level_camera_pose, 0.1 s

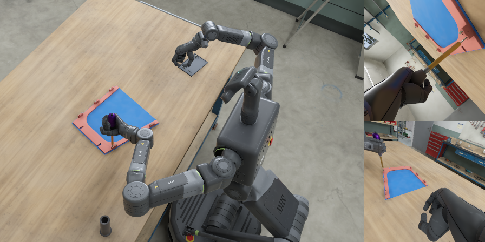R 171 1438 1370, -3 94 -34, -100 0 9, 0, tips 17 36 106, 19 58 108, 6 43 74, -10 40 66, -21 39 60. L -183 1453 995, -99 10 -13, 12 -17 -98, 0, tips 36 -63 103, 20 -36 71, 5 -35 71, -9 -30 66, -21 -29 65. Base. Camera 1631, 10 80 59, 99 -12 0
R543860592497594466400500509000t500500500i500500500m500500500r500500500l500500500 L454863499401510487512483402000t500500500i500500500m500500500r500500500l500500500 B500500500

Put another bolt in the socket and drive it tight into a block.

R543859592i499500500 L454864499401510487511483402000t499498499i501492486m501491483r498487486l499490482
